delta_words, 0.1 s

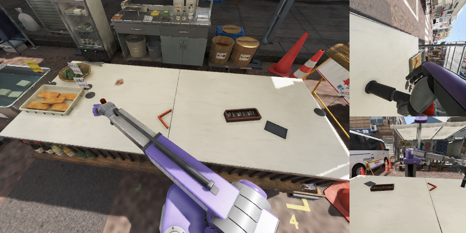R -480 736 576, -6 72 69, -99 6 -15, 56, tips 15 12 122, 21 83 123, 4 83 123, -12 84 120, -28 85 106. Base. Head 8 54. Camera 1653, 0 81 59, 100 0 0

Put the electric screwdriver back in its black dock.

R right 2 up 6 near 27 tipaway 0 open 1t500500500i500500500m500500500r500499500l500500500
